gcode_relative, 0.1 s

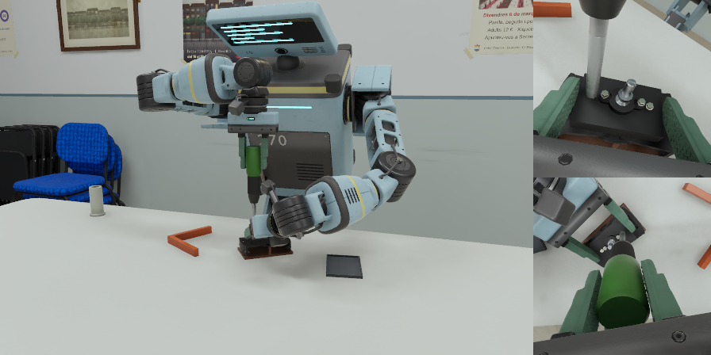R 469 16 224, 1 0 -100, 13 -99 0, 37. L 455 41 52, -72 -52 -46, -59 81 0, 79. Base. Camera 1408 363 397, -93 -31 -20, -32 95 0

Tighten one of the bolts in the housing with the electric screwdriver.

T1 G91 G1 X-0.6 Y-0.6 Z0.9 A-0.3 B-0.1 C4.0 S0.0
T2 G91 G1 X0.0 Y0.0 Z0.0 A0.0 B0.0 C0.0 S64.4
